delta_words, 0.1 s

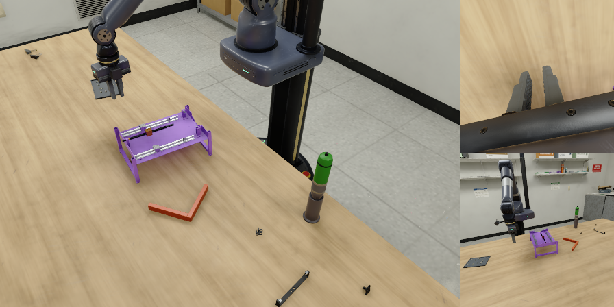R -379 709 1079, 1 100 0, 78 -1 63, 18. Base. Camera 842, 1 67 74, 100 -1 0

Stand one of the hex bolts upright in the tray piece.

R left 25 down 18 away 42 tipaway 0 B500500500
